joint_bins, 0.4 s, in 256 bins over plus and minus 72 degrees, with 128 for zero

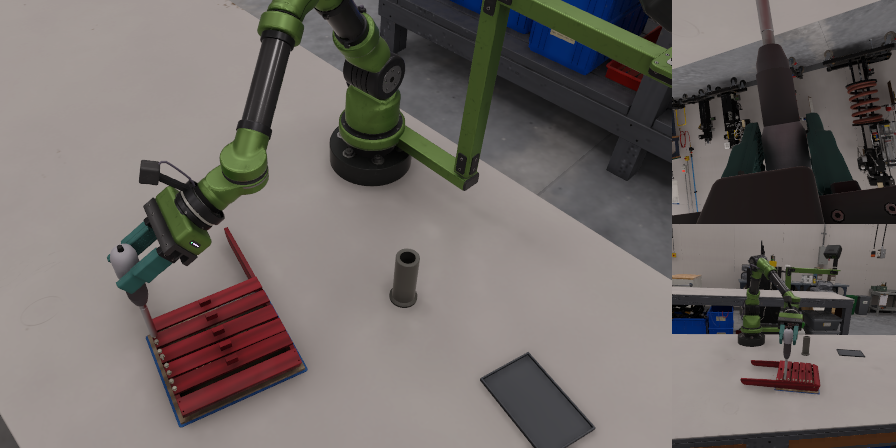R joints -5 28 22 99 -106 46 -85, 581 113 212, 83 -22 -52, 25 97 -1, 39. Camera 744 731 910, -45 -51 -73, -75 67 0

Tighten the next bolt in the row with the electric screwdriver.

127 129 128 128 126 128 130 3
